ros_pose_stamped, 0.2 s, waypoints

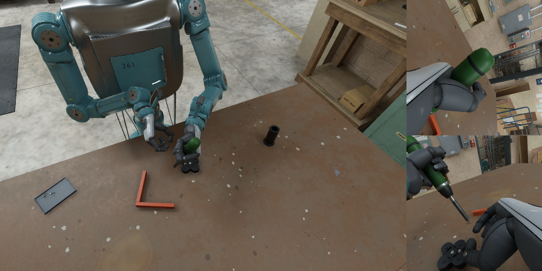R 439 4 92, 57 59 -58, 72 -69 0, 6, tips 18 32 107, 18 62 108, 6 44 74. L 570 -37 225, 23 -96 17, -88 -14 45, 0, tips 35 -64 103, 20 -38 68, 5 -38 66. Base. Camera 893 -102 744, -54 28 -79, 43 90 3
right_pose: {position: {x: 0.4387, y: 0.0037, z: 0.0921}, orientation: {x: -0.817, y: -0.348, z: -0.424, w: 0.178}}
right_gripper: {position: 0.0056}
right_thumb: {thumb_x: 0.0176, thumb_y: 0.0323, thumb_z: 0.1067}
right_index: {index_x: 0.0182, index_y: 0.0619, index_z: 0.1076}
right_middle: {middle_x: 0.0063, middle_y: 0.0439, middle_z: 0.0741}
left_pose: {position: {x: 0.5702, y: -0.0371, z: 0.2248}, orientation: {x: 0.584, y: -0.268, z: 0.475, w: 0.600}}
left_gripper: {position: 0.0000}
left_thumb: {thumb_x: 0.0350, thumb_y: -0.0639, thumb_z: 0.1026}
left_index: {index_x: 0.0196, index_y: -0.0376, index_z: 0.0678}
left_middle: {middle_x: 0.0052, middle_y: -0.0379, middle_z: 0.0663}
base: {forward: 0.0000, left: 0.0000, turn_left: 0.000}

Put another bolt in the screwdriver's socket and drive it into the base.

right_pose: {position: {x: 0.4472, y: 0.0188, z: 0.0677}, orientation: {x: -0.815, y: -0.350, z: -0.425, w: 0.181}}
right_gripper: {position: 0.0055}
right_thumb: {thumb_x: 0.0177, thumb_y: 0.0324, thumb_z: 0.1067}
right_index: {index_x: 0.0176, index_y: 0.0610, index_z: 0.1074}
right_middle: {middle_x: 0.0063, middle_y: 0.0440, middle_z: 0.0743}
left_pose: {position: {x: 0.5486, y: -0.0172, z: 0.2254}, orientation: {x: 0.589, y: -0.325, z: 0.499, w: 0.548}}
left_thumb: {thumb_x: 0.0344, thumb_y: -0.0654, thumb_z: 0.1018}
left_index: {index_x: 0.0209, index_y: -0.0464, index_z: 0.0585}
left_middle: {middle_x: 0.0054, middle_y: -0.0468, middle_z: 0.0572}
base: {forward: 0.0000, left: -0.0001, turn_left: 0.000}
